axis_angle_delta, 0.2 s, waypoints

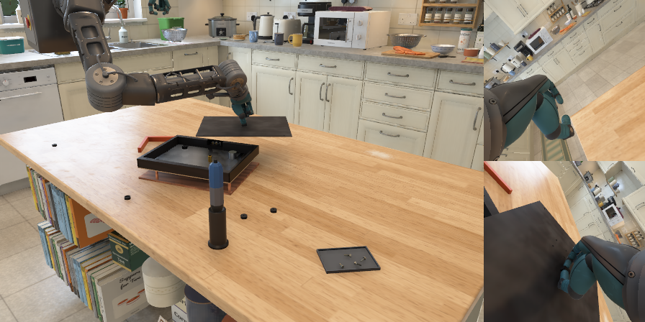R 459 -484 122, 25 -13 -96, 55 84 3, 0, tips 18 37 106, 19 57 107, 6 45 63, -10 43 56. L 509 332 444, 0 0 -100, -99 -17 0, 16, tips 17 -25 107, 17 -68 107, 6 -43 74, -10 -41 66. Base. Camera -241 -1556 521, 50 78 -38, 84 -54 -1

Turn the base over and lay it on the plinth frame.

right position: -4.0 -2.0 -0.3; rotation: 0.00 0.00 -1.00 6.1; thumb: 0.1 0.5 -0.3; index: 0.1 -0.5 -0.3; middle: 0.0 0.0 0.1; ring: 0.0 -0.1 0.0
left position: 0.0 0.0 0.0; rotation: 0.98 0.05 0.18 0.1; gripper: 1.6; thumb: 0.0 0.0 0.0; index: 0.0 0.0 0.0; middle: 0.0 0.0 -0.1; ring: 0.0 0.0 0.0
base: 0.0 0.0 0.0
